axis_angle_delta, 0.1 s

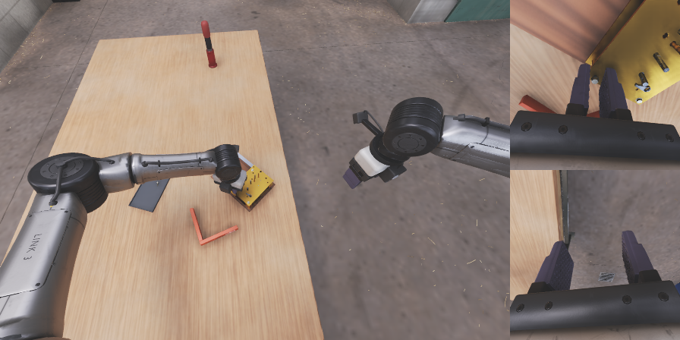R 451 -251 271, 0 0 -100, 46 -89 0, 60. L 497 91 59, 0 0 -100, -28 -96 0, 15. Base. Head 2 62. Camera 224 2 704, 47 2 -88, 3 -100 0

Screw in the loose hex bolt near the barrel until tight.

right position: 0.0 0.0 0.0; rotation: 0.68 0.64 -0.36 0.1
left position: -0.1 0.0 0.0; rotation: 0.00 0.00 1.00 28.0
base: 0.0 0.0 0.0
head: -0.1 -0.1
